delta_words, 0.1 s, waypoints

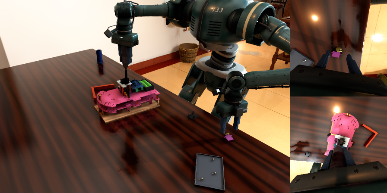R -87 378 956, 0 100 -1, -85 0 53, 31. L 342 585 727, 4 99 -11, 94 0 34, 52. Base. Camera 634, 0 51 86, 100 0 0

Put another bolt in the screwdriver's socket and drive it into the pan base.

R down 7 close 31 L up 1 tipaway 0 B500500500
